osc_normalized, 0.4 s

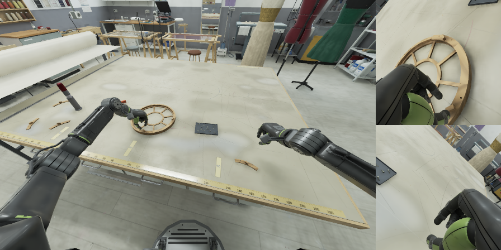R 469 -338 903, 21 -1 -98, 98 -5 21, 10, tips 15 29 124, 15 64 125, 7 44 74, -10 40 66, -22 39 60. L 629 271 827, -5 2 -100, -79 61 5, 10, tips 15 -29 124, 15 -65 125, 7 -44 74, -10 -40 66, -22 -39 59. Base. Head 0 45. Camera 104 -1 1364, 70 0 -71, 0 -100 0

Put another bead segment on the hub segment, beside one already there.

[-0.007, 0.008, 0.000, -0.001, 0.008, -0.028, 0.77, 0.001, -0.007, 0.000, 0.000, 0.007, 0.000, 0.000, 0.000, 0.000, 0.000, 0.000, 0.000, 0.000, 0.000, 0.000, -0.011, 0.005, 0.015, 0.001, -0.006, 0.021, 0.78, 0.000, 0.000, 0.000, 0.000, 0.000, 0.000, 0.000, 0.000, 0.000, 0.000, 0.000, 0.000, 0.000, 0.000, 0.000, 0.000, 0.000, 0.000, 0.000, 0.000]
